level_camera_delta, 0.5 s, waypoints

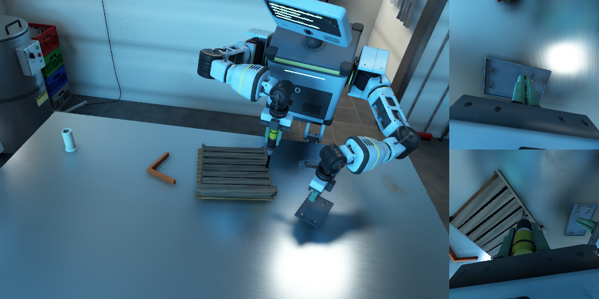R 238 754 1011, 0 100 0, 93 0 -36, 32. L 399 897 858, -7 100 4, 59 1 81, 2. Base. Camera 937, 5 63 78, 100 -7 0

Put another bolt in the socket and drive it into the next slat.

R500505500500500500482 L444460579549498571501 B500500500
